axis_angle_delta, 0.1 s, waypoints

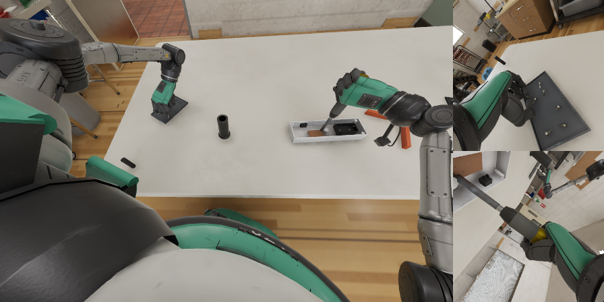R 634 -96 182, 93 35 -9, -35 93 -6, 0, tips 34 65 102, 20 36 70, 5 35 70, -9 31 65, -22 30 62. L 426 489 21, -3 1 -100, 97 -24 -3, 4, tips 18 -33 106, 19 -61 108, 6 -43 74, -9 -40 66, -21 -39 60. Base. Head 26 54. Camera 123 32 498, 41 25 -88, 43 -90 -6

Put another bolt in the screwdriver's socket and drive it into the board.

right position: 0.1 0.0 -0.8; rotation: 0.25 -0.96 -0.14 1.2; thumb: 0.0 0.1 0.0; index: 0.1 0.7 -1.5; middle: -0.1 0.8 -1.3; ring: -0.2 1.0 -1.0; little: 0.0 0.9 -1.5
left position: 0.2 -0.1 0.0; rotation: -0.90 0.32 -0.29 0.7; gripper: 0.4; thumb: 0.0 0.0 0.0; index: 0.0 0.0 0.0; middle: 0.0 0.0 -0.1; ring: 0.0 0.0 0.0; little: 0.0 0.0 0.0
base: 0.0 0.0 0.0
head: -0.8 0.0
